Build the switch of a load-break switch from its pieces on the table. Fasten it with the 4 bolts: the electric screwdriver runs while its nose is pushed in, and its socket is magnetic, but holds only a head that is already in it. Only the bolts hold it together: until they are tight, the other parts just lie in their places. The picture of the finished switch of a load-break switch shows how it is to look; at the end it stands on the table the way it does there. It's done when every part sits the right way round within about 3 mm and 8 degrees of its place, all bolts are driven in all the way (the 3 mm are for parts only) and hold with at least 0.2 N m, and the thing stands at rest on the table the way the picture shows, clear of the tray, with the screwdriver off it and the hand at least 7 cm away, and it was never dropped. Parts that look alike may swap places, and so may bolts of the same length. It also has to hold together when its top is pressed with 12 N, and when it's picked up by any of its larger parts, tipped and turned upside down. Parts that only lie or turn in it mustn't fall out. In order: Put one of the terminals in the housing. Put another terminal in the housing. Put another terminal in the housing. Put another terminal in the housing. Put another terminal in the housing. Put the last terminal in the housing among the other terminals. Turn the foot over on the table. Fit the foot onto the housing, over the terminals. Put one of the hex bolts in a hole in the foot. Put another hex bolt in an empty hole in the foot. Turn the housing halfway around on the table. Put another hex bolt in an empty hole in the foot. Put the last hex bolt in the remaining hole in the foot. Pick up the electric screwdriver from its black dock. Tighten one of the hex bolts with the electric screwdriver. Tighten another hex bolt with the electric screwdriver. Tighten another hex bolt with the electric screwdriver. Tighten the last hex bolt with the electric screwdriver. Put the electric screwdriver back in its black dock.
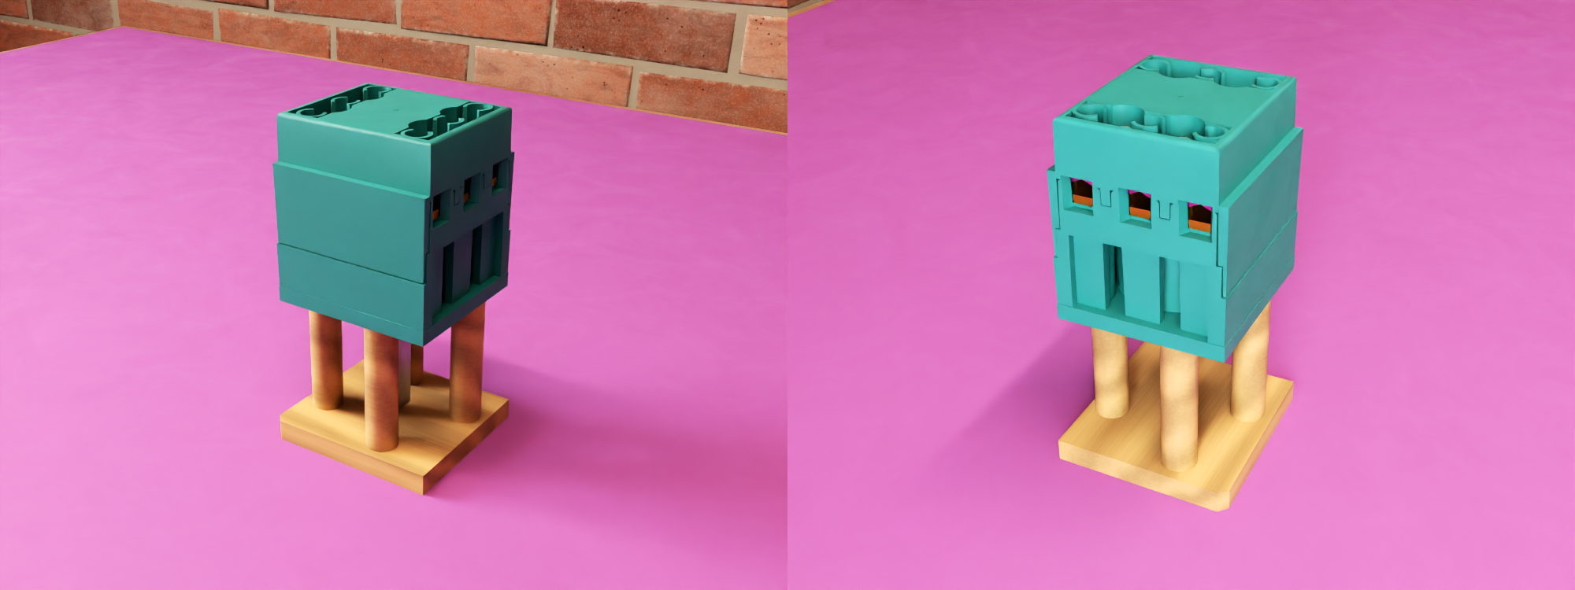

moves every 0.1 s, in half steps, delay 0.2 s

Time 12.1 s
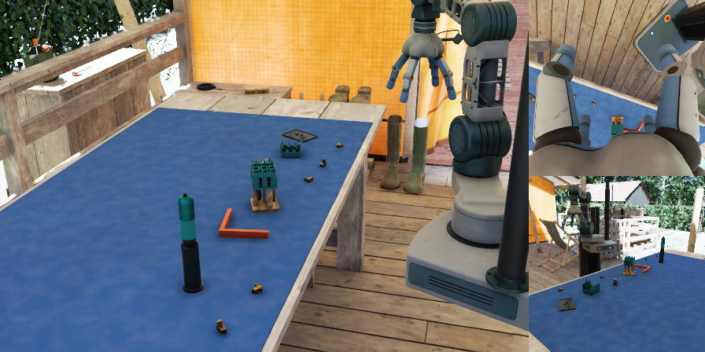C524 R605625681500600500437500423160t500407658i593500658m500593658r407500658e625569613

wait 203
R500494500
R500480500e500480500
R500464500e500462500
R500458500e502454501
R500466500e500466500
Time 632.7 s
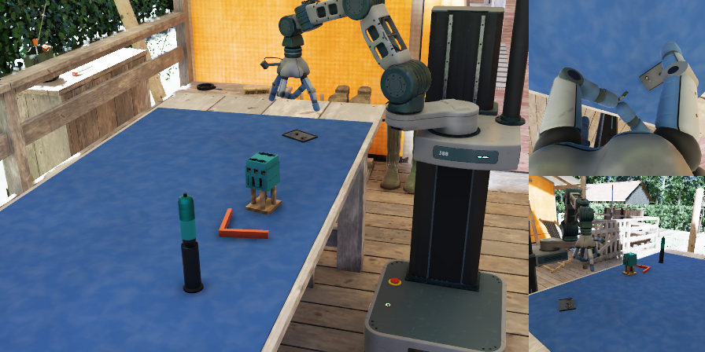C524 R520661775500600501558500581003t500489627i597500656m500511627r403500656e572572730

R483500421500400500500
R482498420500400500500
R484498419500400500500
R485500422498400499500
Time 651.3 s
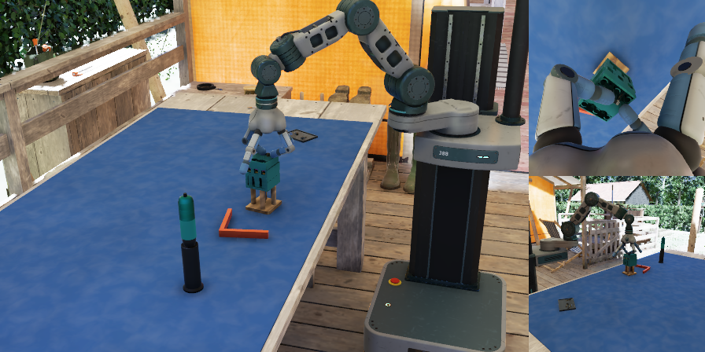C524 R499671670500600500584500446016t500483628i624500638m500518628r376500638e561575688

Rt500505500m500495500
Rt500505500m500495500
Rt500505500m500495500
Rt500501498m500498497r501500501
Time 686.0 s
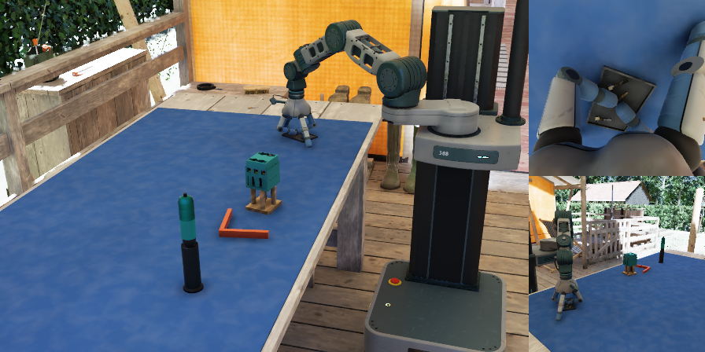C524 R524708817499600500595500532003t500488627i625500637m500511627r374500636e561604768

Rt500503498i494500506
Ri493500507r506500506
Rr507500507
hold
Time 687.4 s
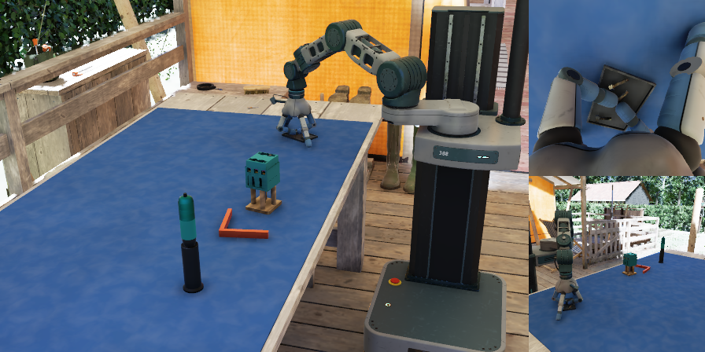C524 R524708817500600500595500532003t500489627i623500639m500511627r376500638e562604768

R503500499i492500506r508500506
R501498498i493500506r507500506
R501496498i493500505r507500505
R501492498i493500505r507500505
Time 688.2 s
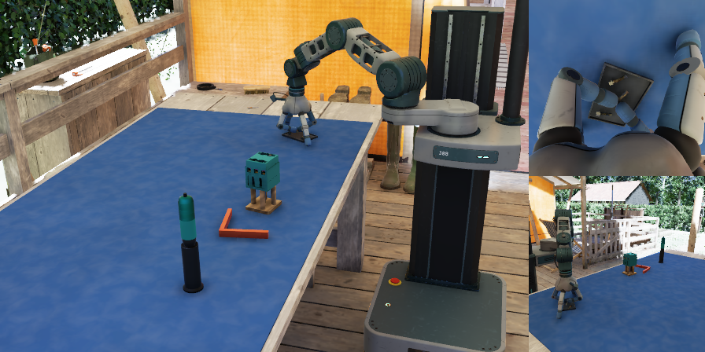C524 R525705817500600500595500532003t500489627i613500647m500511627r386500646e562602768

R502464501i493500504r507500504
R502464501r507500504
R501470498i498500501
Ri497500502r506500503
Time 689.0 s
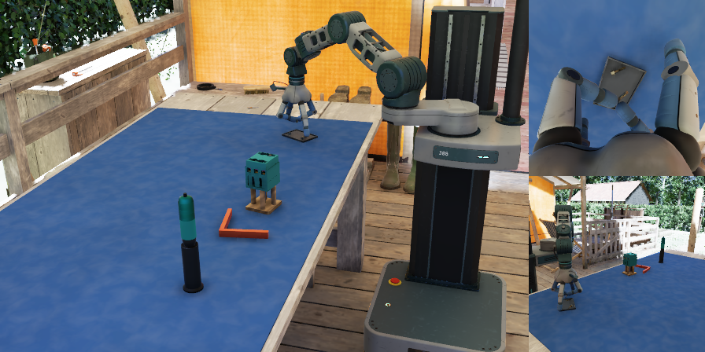C524 R525695816500600500595500531003t500489627i601500655m500511627r401500655e564597765

hold
hold
Ri498500501
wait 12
R500500500500498500500
R497498491500488500500
R492494476500474500500
R489488452500452500500
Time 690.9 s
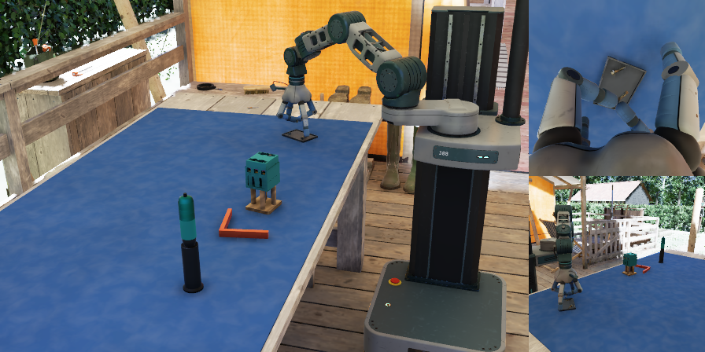C524 R525695816500600500595500532003t500489627i597500656m500511627r402500656e564597765

R489484434500432500500
R484482419500414500500
R479484409501404498500
R477484405501398498500
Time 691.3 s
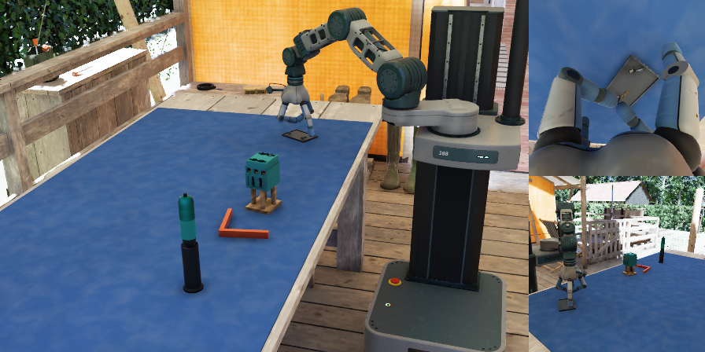C524 R523693808500600500580500560003t500489627i597500656m500511627r402500656e563592759

R478482403498398499500
R480478404498398499500
R482478406498398499500
R480480404500398500500
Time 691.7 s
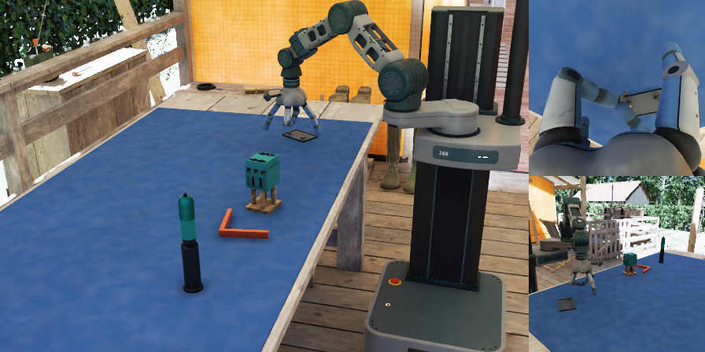C524 R519690788500600500521500598003t500489627i597500656m500511627r402500656e562585746

R482482406500398500500
R481480407498398499500
R479478406499398497500
R478478408501398498500
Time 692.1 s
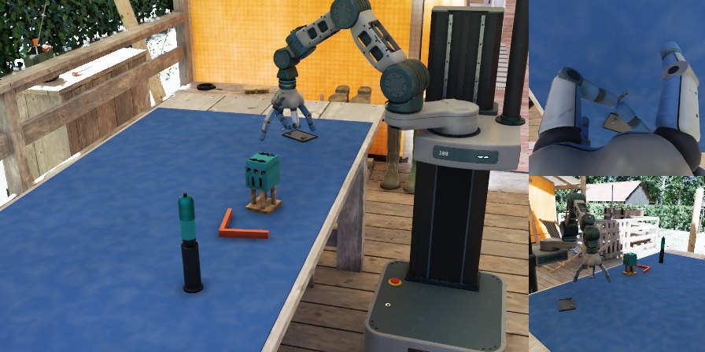C524 R515686769499600501450499587003t500489627i597500656m500511627r402500656e563578734

R478478408500398500500
R479478406498398499500
R476478407498398499500
R476480404500398500500
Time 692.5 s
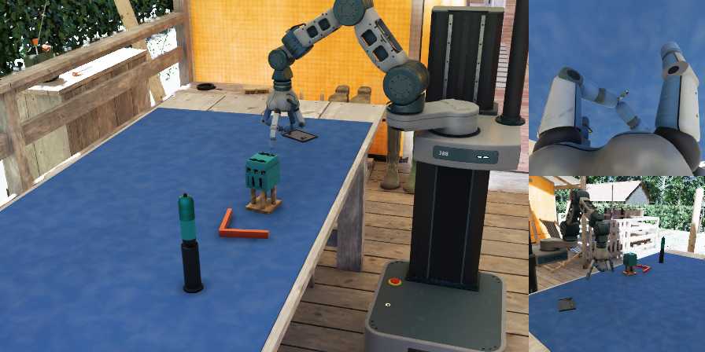C524 R510681749500600501405500530003t500489627i597500656m500511627r402500656e563574723

R477484405500398500500
R481482407500400500500
R481480407498400499500
R481478403498398499500
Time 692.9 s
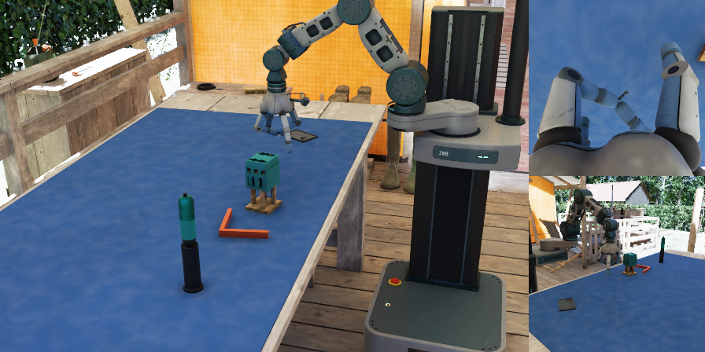C524 R506677730500600500409500458003t500489627i597500656m500511627r402500656e564572713

R479478402500398500500m500495496
R484478402500398500500
R484478405500400500500
R482480406500400500500
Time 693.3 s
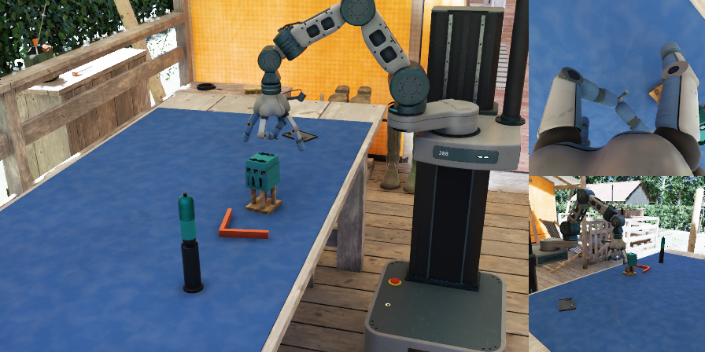C524 R502673710500600500461500408003t500489627i597500656m500511627r402500656e564571705

R480480404499398502500
R476480407500398500500
R474482413500402500500
R476484421498414499500
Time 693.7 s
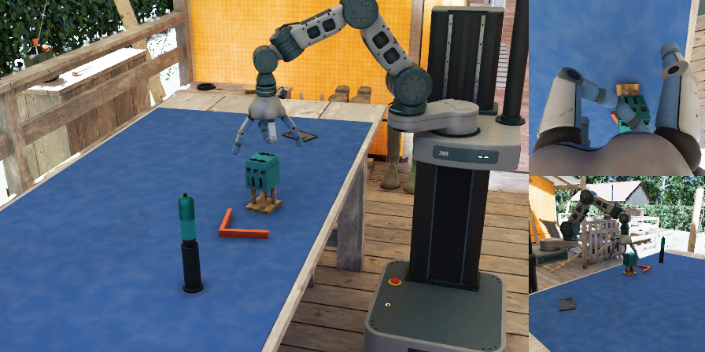C524 R498668690500600500532500405003t500489627i597500656m500511627r402500656e563572697

R483490433497428501500
R489504459499454502500
R495520479499478502500
R497518493
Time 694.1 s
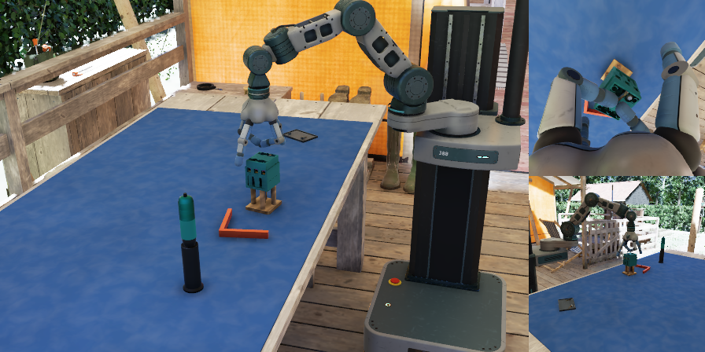C524 R493665673500600500582500443003t500489627i597500656m500511627r402500656e559576691

hold
R500500500
hold
hold
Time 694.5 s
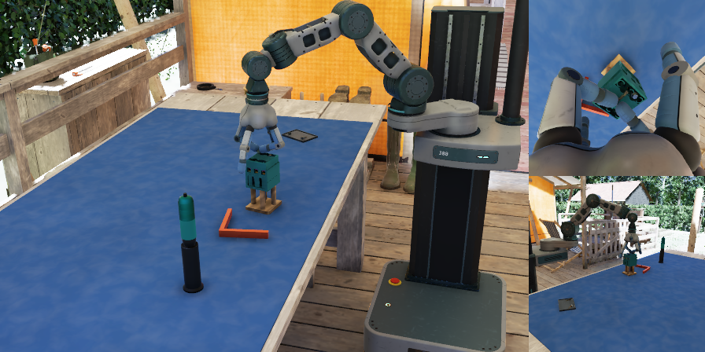C524 R493668671500600500587500451003t500489627i597500656m500511627r402500656e558577689

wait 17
R499500502496498502500
R498498503491498506500
R499498504483500510500
R502496501477500513500
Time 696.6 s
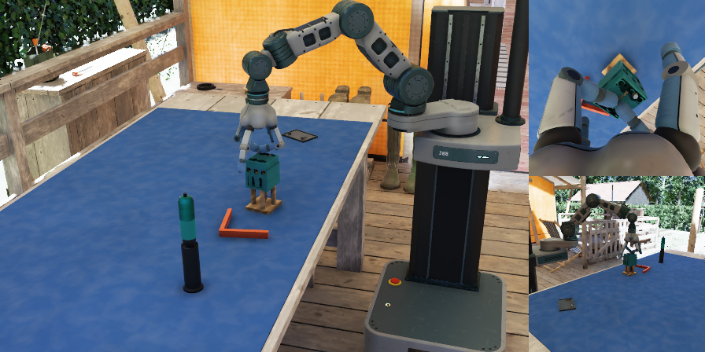C524 R492668671499600498587500451003t500489627i597500656m500511627r402500656e558577690

R502496501471500514500
R500496500467500516500
R501498503467500516500
R502496504470500516500
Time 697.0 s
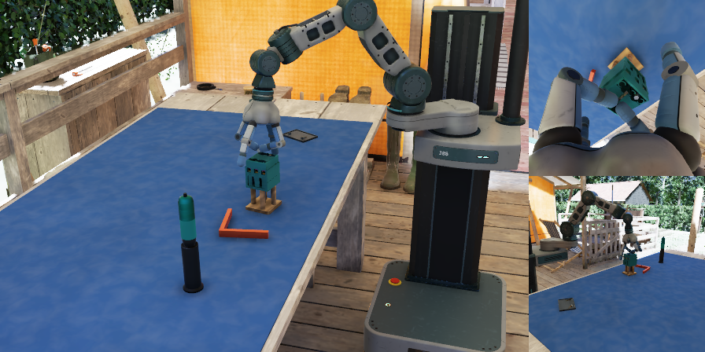C524 R492667671489598482587500451003t500489627i597500656m500511627r402500656e561573696

R502496504474500514500
R503498502478500512500
R502500501486500507500
hold
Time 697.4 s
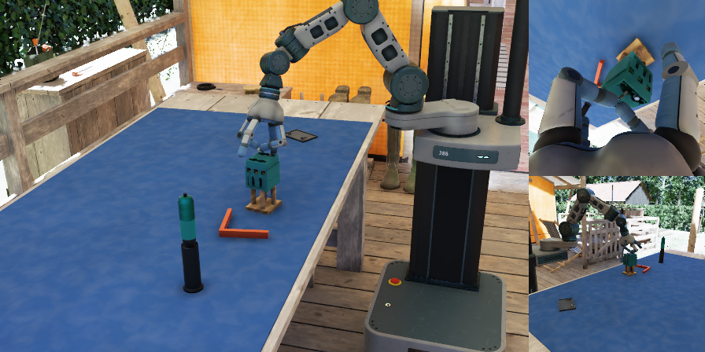C524 R492667671479591463587500451003t500489627i597500656m500511627r402500656e564570704

R500504500
R501506498
R502506501m500496496
R502506501
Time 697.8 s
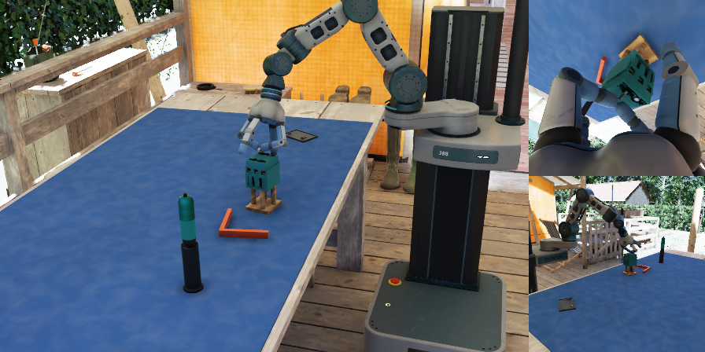C524 R492667671477588459587500451003t500489627i597500656m500511627r402500656e565570707

R501506503
R501506503
R501506503
R502506501
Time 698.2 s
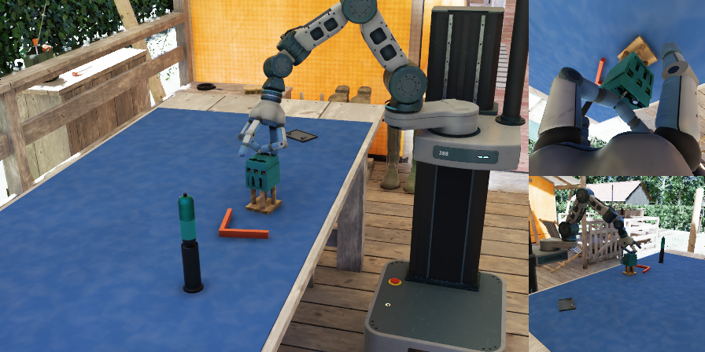C524 R492668671477588459587500451003t500489627i597500656m500511627r402500656e564570707

hold
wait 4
Rt500502498m500497497
Rt500501499m500499499
Rt500499500m500501500
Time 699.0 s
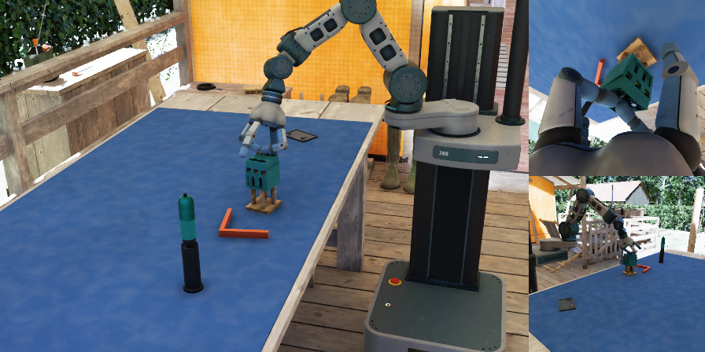C524 R493669671477588459587500451003t500489627i597500656m500511627r402500656e564570707

Rt500496500m500504500
Rt500494500i505500498m500506500r495500498
Ri515500491m500506500r485500491
Ri515500491r482500489
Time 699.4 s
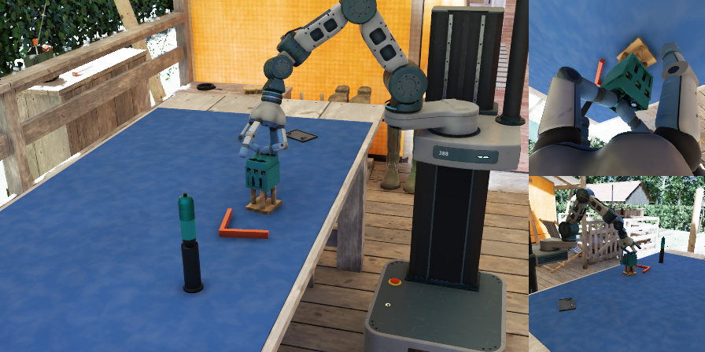C524 R493669671477588459587500451007t500486627i597500656m500513627r402500656e564570707

Ri514500491r482500488
Ri513500490r487500490
Ri511500491r491500493
Ri508500493
